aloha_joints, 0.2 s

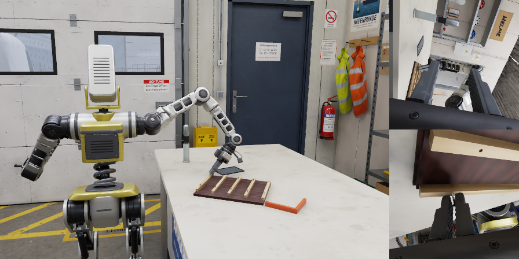R joints 149 56 101 90 17 72 -10, 44 -524 805, -8 62 -78, -99 1 11, 6. L joints 22 29 -10 111 -65 71 35, 399 73 971, 0 -100 0, 0 0 100, 40. Torso joints 309. Base. Camera -1454 -124 1301, 96 -20 -17, -20 -98 0
[0.379, 0.513, -0.183, 1.930, -1.133, 1.246, 0.617, 0.36, 2.606, 0.983, 1.760, 1.575, 0.294, 1.260, -0.174, 0.05, 0.309, 0.000, 0.000, 0.000]

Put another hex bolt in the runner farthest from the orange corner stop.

[0.379, 0.513, -0.184, 1.930, -1.133, 1.246, 0.619, 0.36, 2.604, 0.987, 1.763, 1.573, 0.294, 1.257, -0.172, 0.00, 0.309, 0.000, 0.000, 0.000]
